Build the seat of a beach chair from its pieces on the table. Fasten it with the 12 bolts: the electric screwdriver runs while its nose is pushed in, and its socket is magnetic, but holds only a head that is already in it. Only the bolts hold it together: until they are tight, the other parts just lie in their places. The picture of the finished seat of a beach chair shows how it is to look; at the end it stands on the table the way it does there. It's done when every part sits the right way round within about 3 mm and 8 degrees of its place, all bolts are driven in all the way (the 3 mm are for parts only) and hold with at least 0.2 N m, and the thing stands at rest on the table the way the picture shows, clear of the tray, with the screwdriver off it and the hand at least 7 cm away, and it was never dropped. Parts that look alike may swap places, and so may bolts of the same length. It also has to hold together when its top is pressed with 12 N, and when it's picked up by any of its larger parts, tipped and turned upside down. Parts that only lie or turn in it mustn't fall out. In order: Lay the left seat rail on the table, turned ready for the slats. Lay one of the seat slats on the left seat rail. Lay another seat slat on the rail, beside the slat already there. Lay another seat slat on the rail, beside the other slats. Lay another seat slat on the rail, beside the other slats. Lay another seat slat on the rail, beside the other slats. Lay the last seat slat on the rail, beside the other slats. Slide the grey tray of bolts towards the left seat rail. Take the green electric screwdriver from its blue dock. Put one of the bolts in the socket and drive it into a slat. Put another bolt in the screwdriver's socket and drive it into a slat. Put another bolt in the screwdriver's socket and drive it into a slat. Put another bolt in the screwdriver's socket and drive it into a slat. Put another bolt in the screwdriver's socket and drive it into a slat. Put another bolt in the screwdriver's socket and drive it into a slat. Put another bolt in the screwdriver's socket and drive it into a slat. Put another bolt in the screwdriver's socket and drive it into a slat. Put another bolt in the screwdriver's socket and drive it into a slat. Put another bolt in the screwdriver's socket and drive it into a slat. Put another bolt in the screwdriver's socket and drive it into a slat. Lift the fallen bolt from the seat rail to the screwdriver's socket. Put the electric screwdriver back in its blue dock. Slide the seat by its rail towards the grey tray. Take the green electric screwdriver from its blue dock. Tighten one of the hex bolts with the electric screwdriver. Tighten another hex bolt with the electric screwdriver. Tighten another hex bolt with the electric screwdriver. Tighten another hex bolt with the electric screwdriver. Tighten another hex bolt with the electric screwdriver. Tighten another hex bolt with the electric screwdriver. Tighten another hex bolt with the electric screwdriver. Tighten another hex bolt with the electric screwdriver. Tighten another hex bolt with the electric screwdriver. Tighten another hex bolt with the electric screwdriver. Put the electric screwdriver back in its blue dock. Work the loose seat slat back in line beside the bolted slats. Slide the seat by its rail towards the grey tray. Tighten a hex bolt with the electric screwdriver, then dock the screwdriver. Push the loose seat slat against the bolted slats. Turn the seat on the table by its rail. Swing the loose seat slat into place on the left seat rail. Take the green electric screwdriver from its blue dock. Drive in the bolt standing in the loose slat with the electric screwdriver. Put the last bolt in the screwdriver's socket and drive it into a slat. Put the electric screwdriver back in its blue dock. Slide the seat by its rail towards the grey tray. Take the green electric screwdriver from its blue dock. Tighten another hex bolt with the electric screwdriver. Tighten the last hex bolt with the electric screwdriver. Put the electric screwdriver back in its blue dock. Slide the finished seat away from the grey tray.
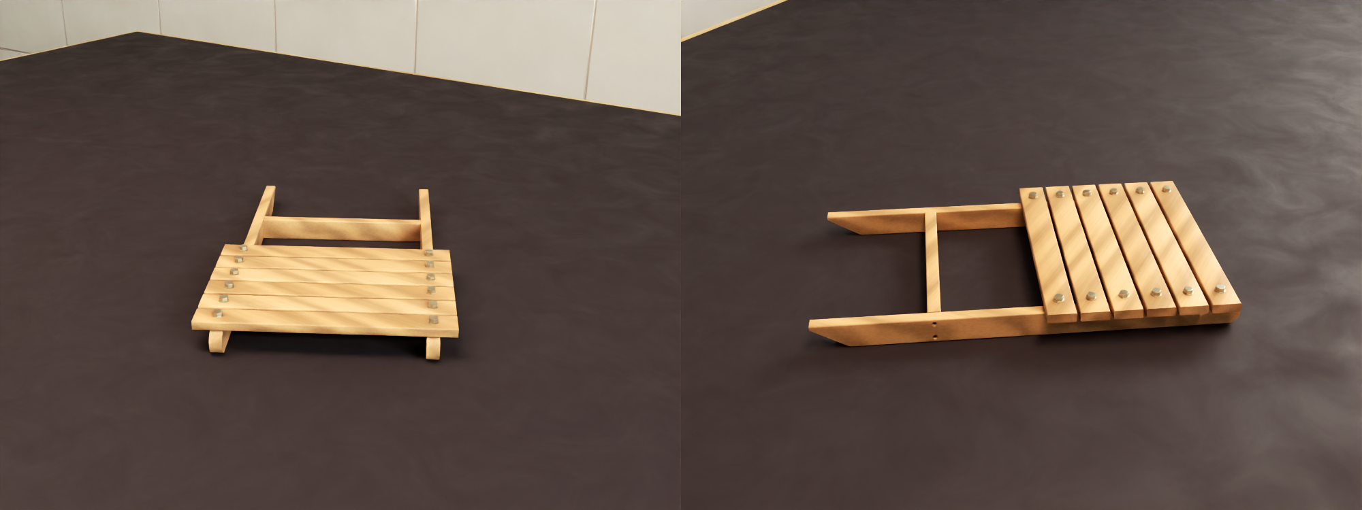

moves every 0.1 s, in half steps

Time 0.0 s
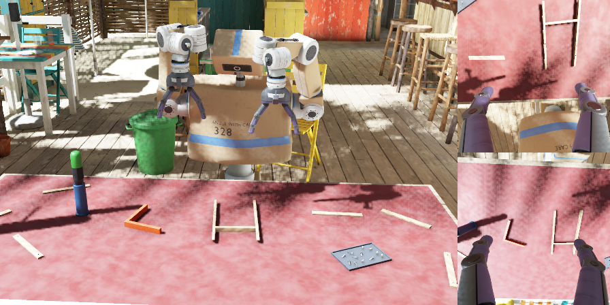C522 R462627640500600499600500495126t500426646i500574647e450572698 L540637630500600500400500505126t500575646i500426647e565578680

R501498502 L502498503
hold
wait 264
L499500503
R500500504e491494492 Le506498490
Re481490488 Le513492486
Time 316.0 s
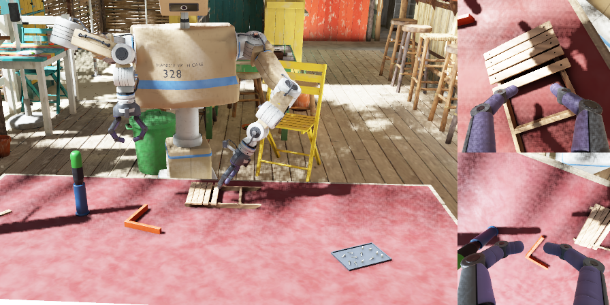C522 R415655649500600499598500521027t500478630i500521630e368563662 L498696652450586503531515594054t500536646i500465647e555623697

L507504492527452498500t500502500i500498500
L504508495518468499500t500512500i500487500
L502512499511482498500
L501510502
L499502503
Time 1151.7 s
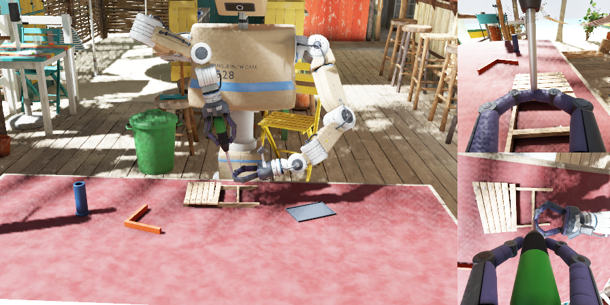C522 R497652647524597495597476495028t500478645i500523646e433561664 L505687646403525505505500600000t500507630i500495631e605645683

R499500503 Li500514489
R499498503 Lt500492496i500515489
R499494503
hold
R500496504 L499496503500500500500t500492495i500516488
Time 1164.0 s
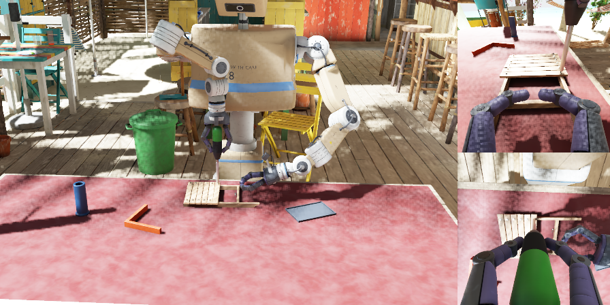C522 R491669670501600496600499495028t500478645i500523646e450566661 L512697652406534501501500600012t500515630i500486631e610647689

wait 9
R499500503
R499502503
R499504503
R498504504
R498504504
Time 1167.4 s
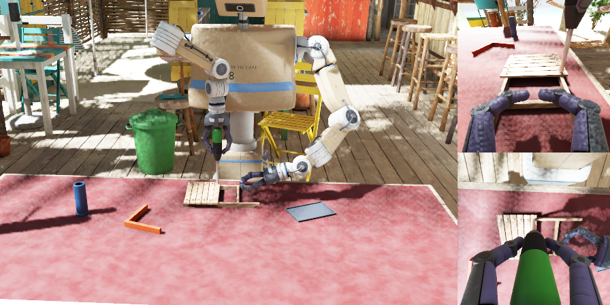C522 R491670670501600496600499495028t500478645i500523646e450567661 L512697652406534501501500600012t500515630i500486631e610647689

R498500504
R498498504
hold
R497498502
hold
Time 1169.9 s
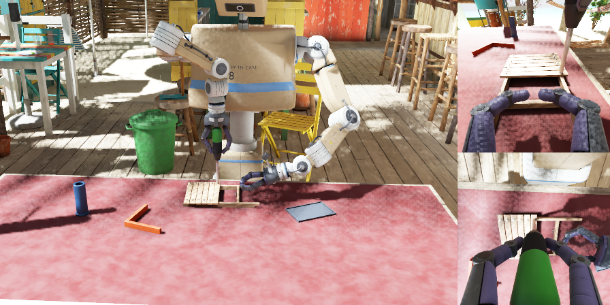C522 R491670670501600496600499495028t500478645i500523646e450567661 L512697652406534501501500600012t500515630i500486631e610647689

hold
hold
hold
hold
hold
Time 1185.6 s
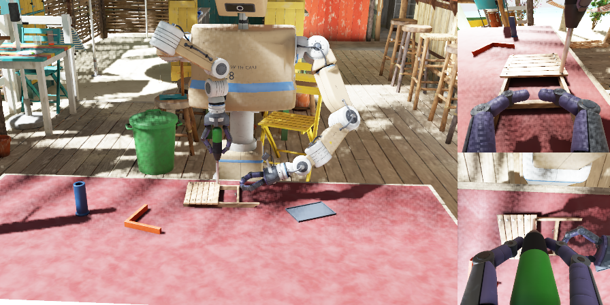C522 R491670670501600496600499495028t500478645i500523646e450567661 L512697652406534501501500600012t500515630i500486631e610647689

hold
hold
hold
hold
hold
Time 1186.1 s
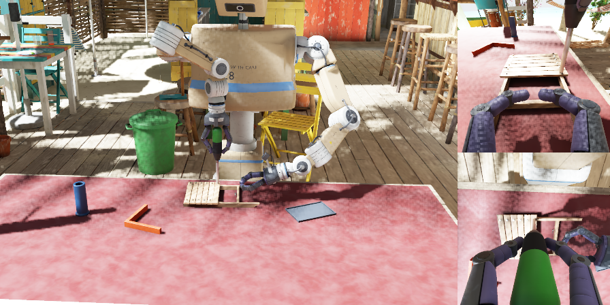C522 R491670670501600496600499495028t500478645i500523646e450567661 L512697652406534501501500600012t500515630i500486631e610647689

hold
hold
hold
hold
hold
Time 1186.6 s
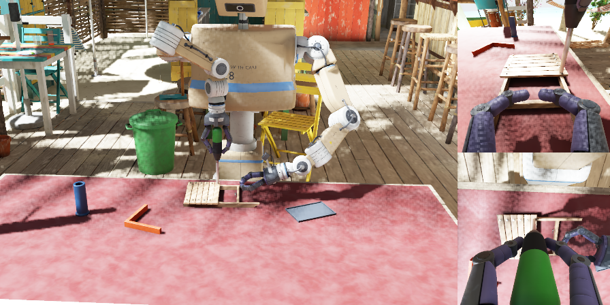C522 R491670670501600496600499495028t500478645i500523646e450567661 L512697652406534501501500600012t500515630i500486631e610647689

hold
hold
hold
hold
hold
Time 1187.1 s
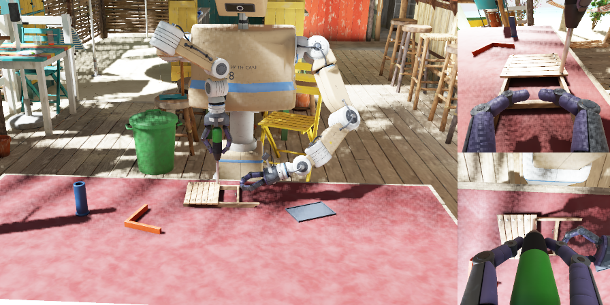C522 R491670670501600496600499495028t500478645i500523646e450567661 L512697652406534501501500600012t500515630i500486631e610647689

hold
hold
hold
hold
hold
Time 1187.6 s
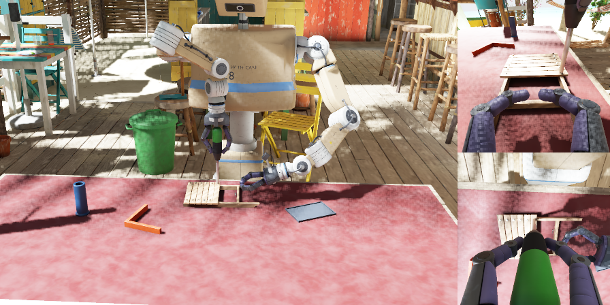C522 R491670670501600496600499495028t500478645i500523646e450567661 L512697652406534501501500600012t500515630i500486631e610647689

hold
hold
hold
hold
hold
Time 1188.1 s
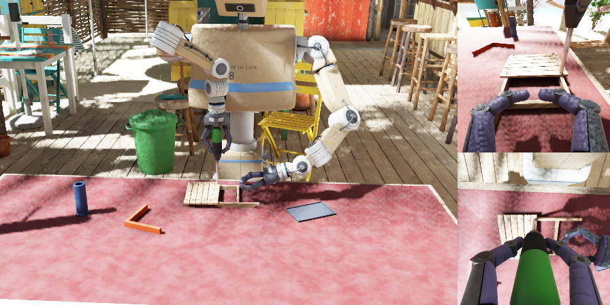C522 R491670670501600496600499495028t500478645i500523646e450567661 L512697652406534501501500600012t500515630i500486631e610647689

hold
hold
hold
hold
hold
hold
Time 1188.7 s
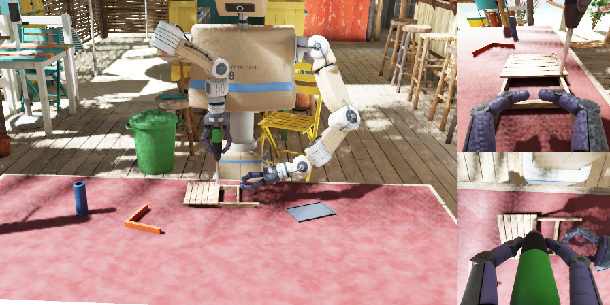C522 R491670670501600496600499495028t500478645i500523646e450567661 L512697652406534501501500600012t500515630i500486631e610647689

hold
hold
hold
hold
hold
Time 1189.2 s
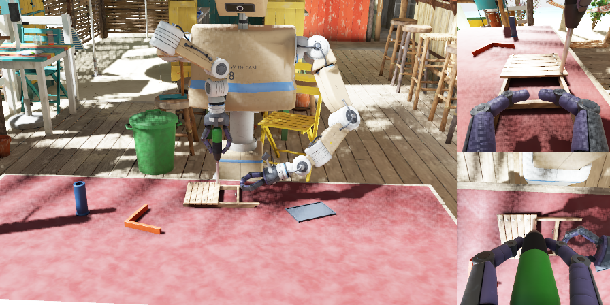C522 R491670670501600496600499495028t500478645i500523646e450567661 L512697652406534501501500600012t500515630i500486631e610647689

hold
hold
hold
hold
hold
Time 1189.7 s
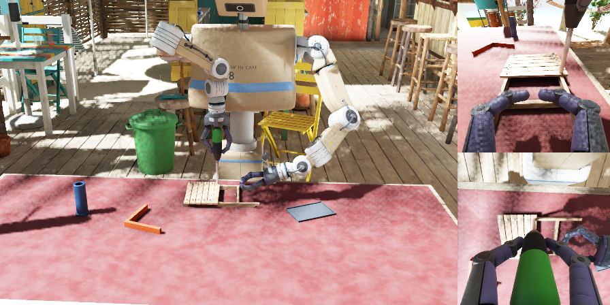C522 R491670670501600496600499495028t500478645i500523646e450567661 L512697652406534501501500600012t500515630i500486631e610647689

hold
hold
hold
hold
hold
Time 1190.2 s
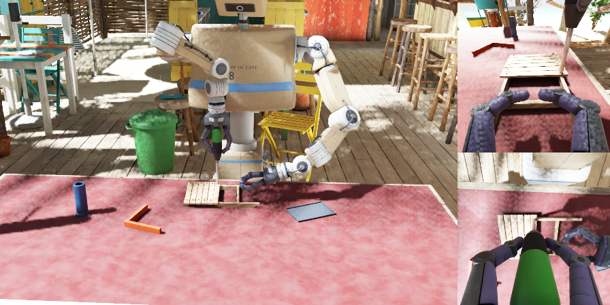C522 R491670670501600496600499495028t500478645i500523646e450567661 L512697652406534501501500600012t500515630i500486631e610647689

hold
hold
hold
hold
hold
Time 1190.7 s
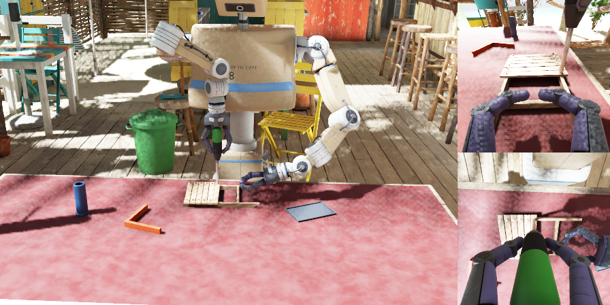C522 R491670670501600496600499495028t500478645i500523646e450567661 L512697652406534501501500600012t500515630i500486631e610647689

hold
hold
hold
hold
hold
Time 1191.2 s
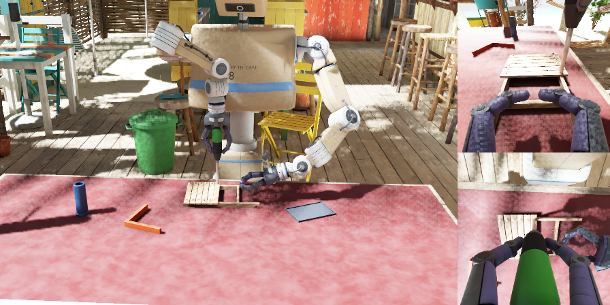C522 R491670670501600496600499495028t500478645i500523646e450567661 L512697652406534501501500600012t500515630i500486631e610647689

hold
hold
hold
hold
hold
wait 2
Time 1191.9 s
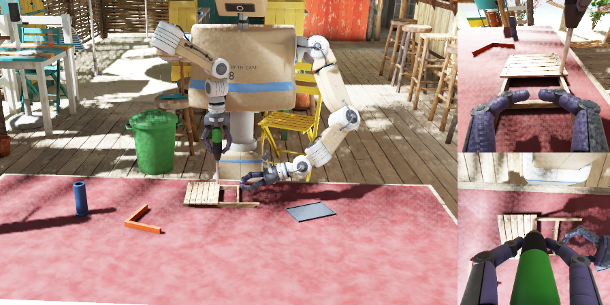C522 R491670670501600496600499495028t500478645i500523646e450567661 L512697652406534501501500600012t500515630i500486631e610647689

hold
hold
hold
hold
hold
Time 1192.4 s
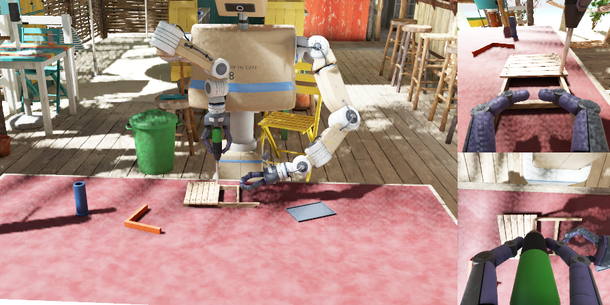C522 R491670670501600496600499495028t500478645i500523646e450567661 L512697652406534501501500600012t500515630i500486631e610647689

hold
hold
hold
hold
hold
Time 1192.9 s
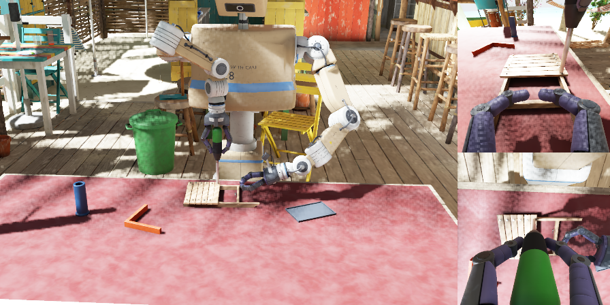C522 R491670670501600496600499495028t500478645i500523646e450567661 L512697652406534501501500600012t500515630i500486631e610647689

hold
hold
hold
hold
hold
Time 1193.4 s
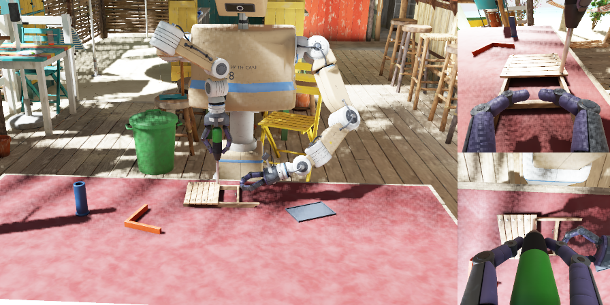C522 R491670670501600496600499495028t500478645i500523646e450567661 L512697652406534501501500600012t500515630i500486631e610647689

hold
hold
hold
hold
hold
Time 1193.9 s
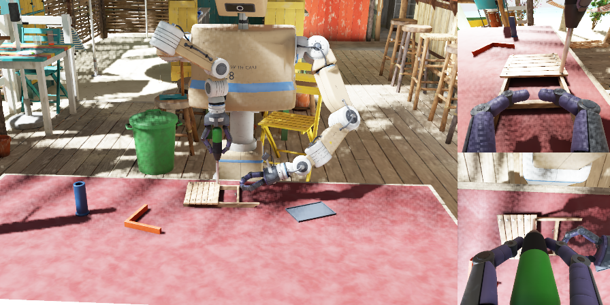C522 R491670670501600496600499495028t500478645i500523646e450567661 L512697652406534501501500600012t500515630i500486631e610647689

hold
hold
hold
hold
hold
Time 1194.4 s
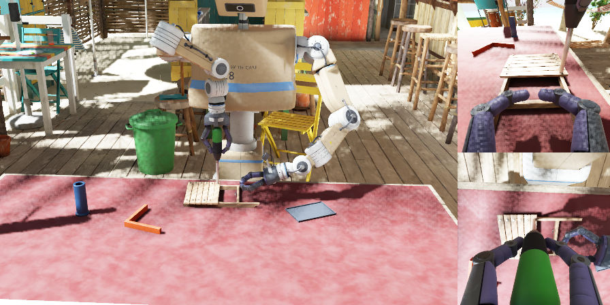C522 R491670670501600496600499495028t500478645i500523646e450567661 L512697652406534501501500600012t500515630i500486631e610647689

hold
hold
hold
hold
hold
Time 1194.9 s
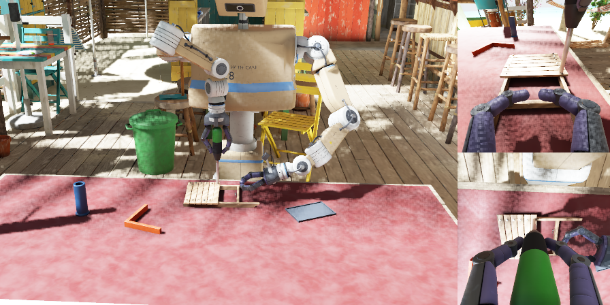C522 R491670670501600496600499495028t500478645i500523646e450567661 L512697652406534501501500600012t500515630i500486631e610647689

hold
hold
hold
hold
hold
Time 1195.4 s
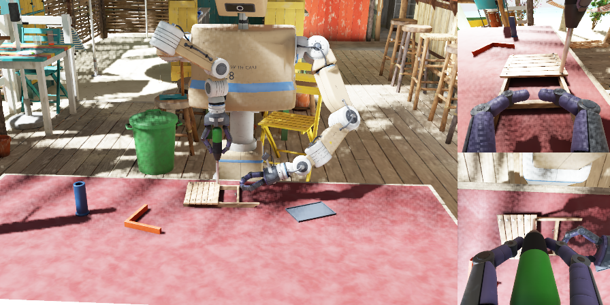C522 R491670670501600496600499495028t500478645i500523646e450567661 L512697652406534501501500600012t500515630i500486631e610647689

hold
hold
hold
hold
hold
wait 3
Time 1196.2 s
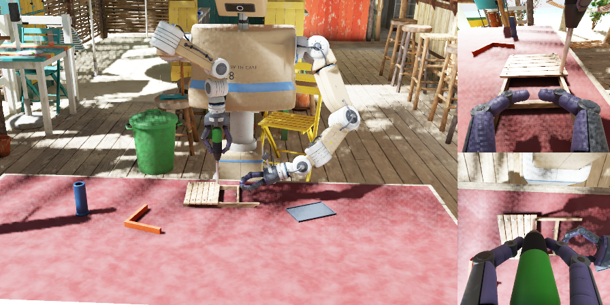C522 R491670670501600496600499495028t500478645i500523646e450567661 L512697652406534501501500600012t500515630i500486631e610647689

hold
hold
hold
hold
hold
hold
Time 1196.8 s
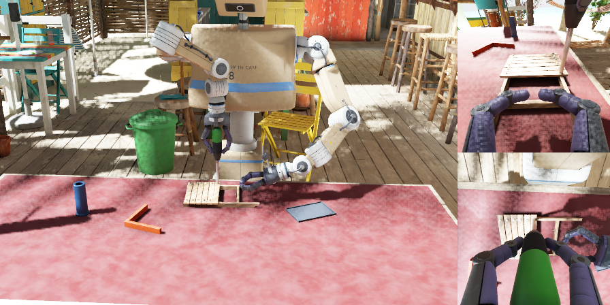C522 R491670670501600496600499495028t500478645i500523646e450567661 L512697652406534501501500600012t500515630i500486631e610647689

hold
hold
hold
hold
hold
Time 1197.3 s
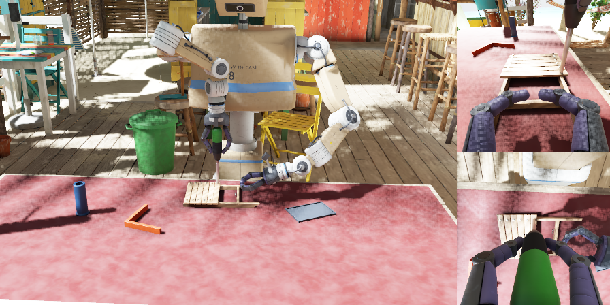C522 R491670670501600496600499495028t500478645i500523646e450567661 L512697652406534501501500600012t500515630i500486631e610647689

hold
hold
hold
hold
hold
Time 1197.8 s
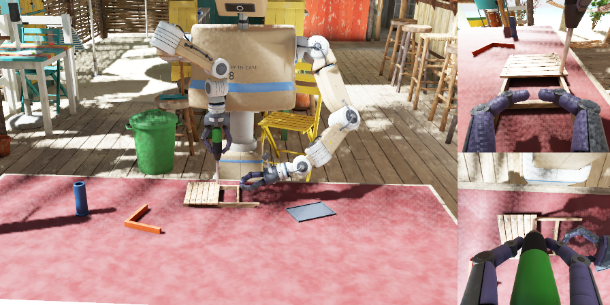C522 R491670670501600496600499495028t500478645i500523646e450567661 L512697652406534501501500600012t500515630i500486631e610647689

hold
hold
hold
hold
hold
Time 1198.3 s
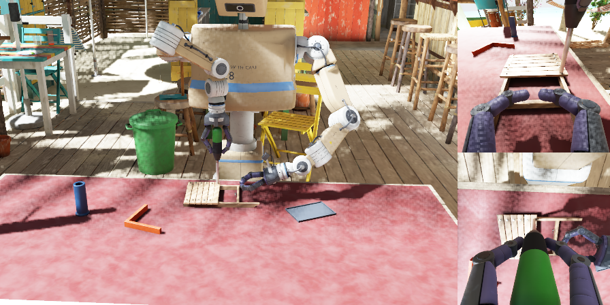C522 R491670670501600496600499495028t500478645i500523646e450567661 L512697652406534501501500600012t500515630i500486631e610647689

hold
hold
hold
hold
hold
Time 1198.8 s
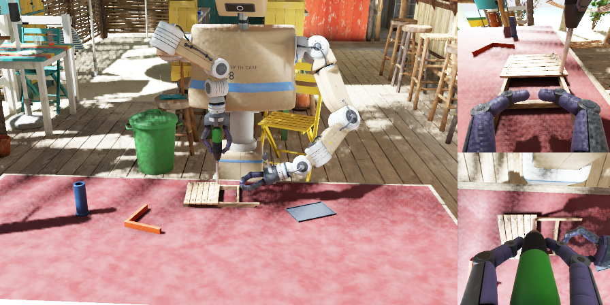C522 R491670670501600496600499495028t500478645i500523646e450567661 L512697652406534501501500600012t500515630i500486631e610647689

hold
hold
hold
hold
R499498503 L508492502t500499500i500501500
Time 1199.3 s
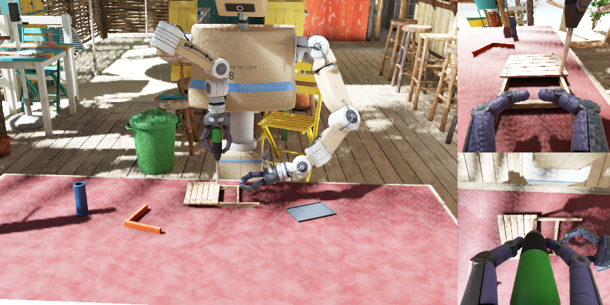C522 R491670670501600496600499495028t500478645i500523646e450567661 L512697652406534501501500600012t500515630i500486631e610647689

R499496503 L529482502
R492496498504500495500 L552470502t500498499i500502499
R479496484514500485500 L573458502t500496498i500505497
R468498472523500475500e387518501 L575456503t500494497i500508495
R462504466527500471500 L570460501t500492496i500512493
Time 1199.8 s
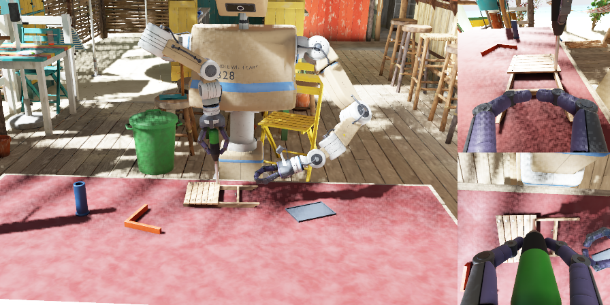C522 R488670667510599505599490494028t500478645i500523646e437569661 L526690652406534501501500600003t500510628i500491628e623642692

R460508467527500471500 L556468500
R461512469526500473500 L541476499t500503503i500496504
R469508474522500478500 L527482498
R484500488
R496490500502500496500
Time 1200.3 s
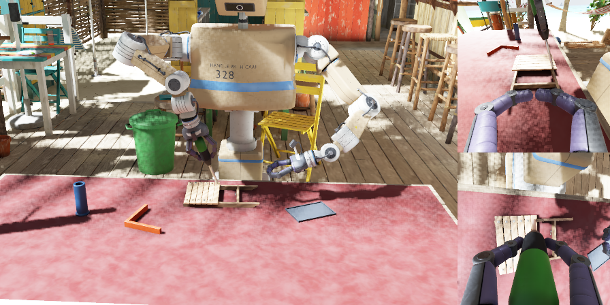C522 R481672660530592525595472491028t500478645i500523646e418576664 L536685651406534501501500600003t500511630i500491630e630637694

R499480503 L500496504
R504474500497502502500
R515468494490502506500
R529468490483500510500 L498498501
R545478486476500514500e560468488
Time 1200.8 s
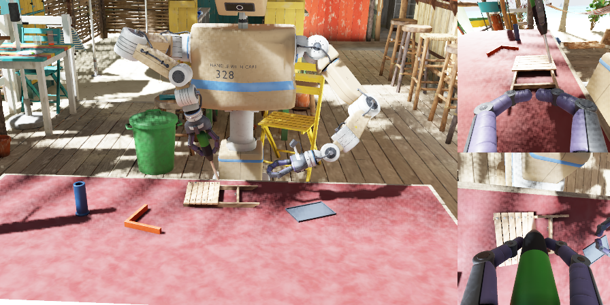C522 R484667659527595518596475492028t500478645i500523646e421572664 L536685651406534501501500600004t500511630i500490630e630637694

R555486484471502514500 Le500498493
R562490483471502517500
R559494482474502515500
R548508484483502510500
R532516488490502503500
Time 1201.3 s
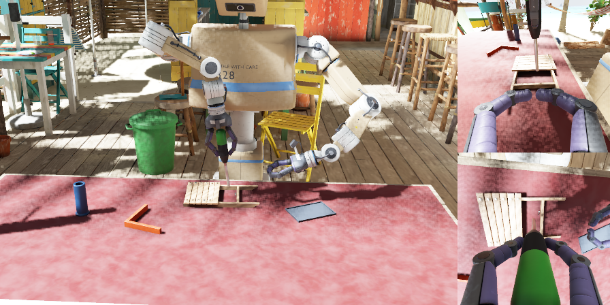C522 R497666654515599498599485495028t500478645i500523646e442567661 L536685651406534501502500600004t500511630i500490630e630636694

R515520494496500500500
R502516499
R497508502
hold
hold
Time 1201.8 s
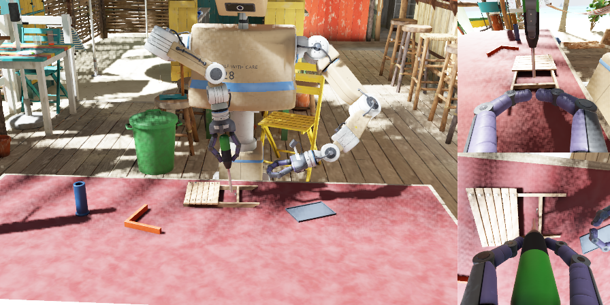C522 R500671652514599495599486495028t500478645i500523646e445570660 L536685651406534501502500600004t500511630i500490630e630636694

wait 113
R501498502
R503504501
R504508502
R502510503
R502510503
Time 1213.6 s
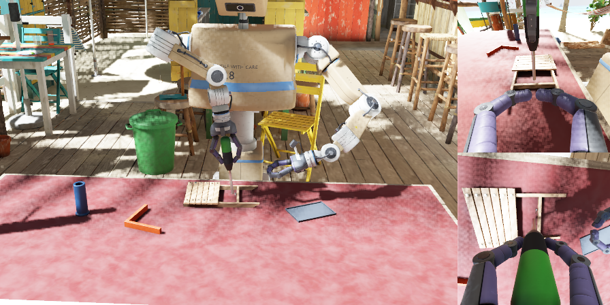C522 R501672652514599495599486495028t500478645i500523646e447572660 L536685651406534501501500600004t500511630i500490630e630636694

R502510503
R505508504
R509504504e516502500
R513500502
R514496501
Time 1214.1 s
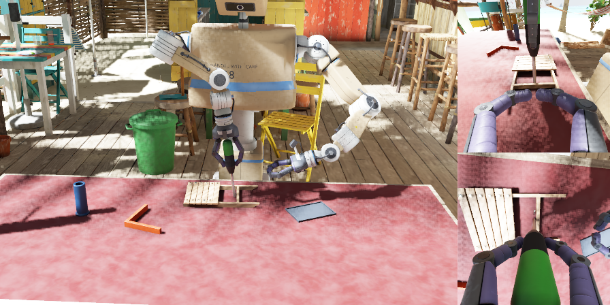C522 R503675652514599495599486495028t500478645i500523646e450574659 L536685651406534501501500600004t500511630i500490630e630636694

R515496503
R515494503
R511494503
Ri500460479
hold
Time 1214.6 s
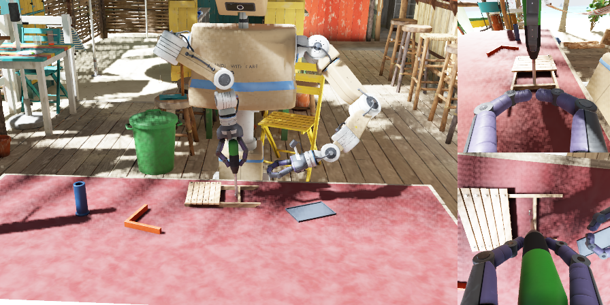C522 R507675653513599495599486495028t500479645i500523647e453574660 L536685651406534501502500600004t500511630i500490630e630636694

R498496501
hold
hold
Rt500525489
hold
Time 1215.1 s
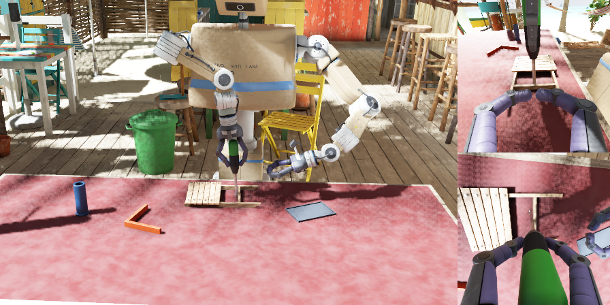C522 R507675652513599495599486495028t500479645i500523647e453574660 L536685651406534501502500600004t500511630i500490630e630636694

hold
hold
hold
hold
hold
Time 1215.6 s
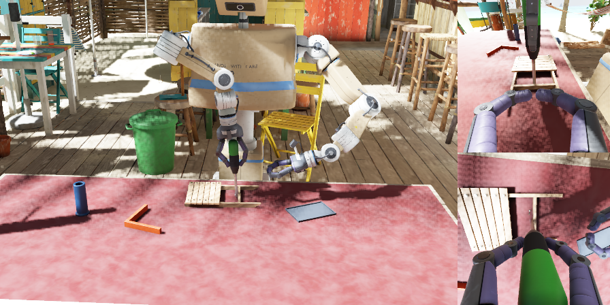C522 R507675652513599495599486495028t500479645i500523647e453574660 L536685651406534501501500600004t500511630i500490630e630636694

hold
hold
hold
hold
Ri500460478
hold
